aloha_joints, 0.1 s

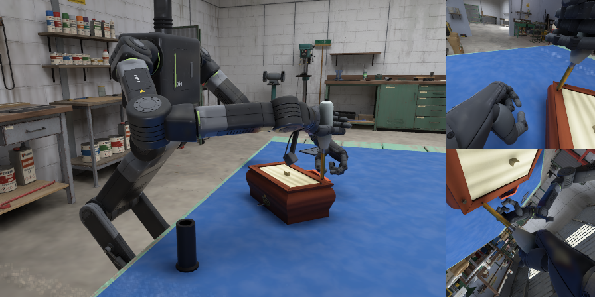R joints 53 45 -54 83 -53 36 18, 621 -139 237, 90 42 -11, -43 88 -20, 0, tips 18 65 116, 20 80 126, 4 43 122, -12 59 120, -28 90 109. L joints 43 10 -40 67 59 -49 21, 577 -42 76, -17 -64 -75, -97 26 0, 2, tips 17 -34 106, 18 -59 107, 6 -44 74, -10 -40 66, -22 -39 59. Torso joints 310. Base. Camera 630 -1067 401, -35 91 -24, 93 36 -1
[0.756, 0.177, -0.693, 1.168, 1.037, -0.851, 0.366, 0.02, 0.017, -0.034, 0.106, 0.018, -0.059, 0.107, 0.006, -0.044, 0.074, -0.010, -0.040, 0.066, -0.022, -0.039, 0.059, 0.929, 0.777, -0.940, 1.456, -0.927, 0.626, 0.315, 0.00, 0.018, 0.065, 0.116, 0.020, 0.080, 0.126, 0.004, 0.043, 0.122, -0.012, 0.059, 0.120, -0.028, 0.090, 0.109, 0.310, 0.000, 0.000, 0.000]

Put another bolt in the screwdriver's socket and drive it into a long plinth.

[0.755, 0.177, -0.693, 1.167, 1.038, -0.851, 0.366, 0.02, 0.017, -0.035, 0.106, 0.018, -0.059, 0.107, 0.006, -0.044, 0.073, -0.010, -0.040, 0.066, -0.021, -0.039, 0.059, 0.939, 0.774, -0.945, 1.448, -0.931, 0.631, 0.322, 0.00, 0.020, 0.085, 0.103, 0.021, 0.074, 0.126, 0.006, 0.035, 0.118, -0.012, 0.060, 0.120, -0.028, 0.091, 0.109, 0.310, 0.000, 0.000, 0.000]
